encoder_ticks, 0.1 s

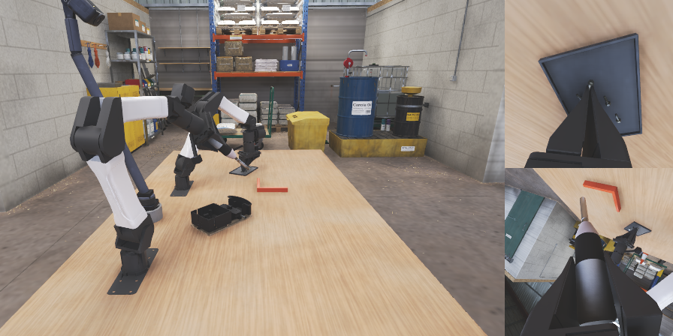R joints 69 -17 110 29 108 -33, 261 17 255, 57 65 -50, -77 22 -60, 36. L joints -39 26 96 55 90 -2, 325 518 15, 4 3 -100, -60 80 0, 2. Camera 368 -1014 498, 0 96 -30, 100 -1 -1
2834,1857,3294,2373,3272,1671,36,1602,2348,3139,2676,3070,2020,2

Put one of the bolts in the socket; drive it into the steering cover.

2834,1857,3294,2373,3272,1671,26,1602,2348,3138,2684,3068,2023,0
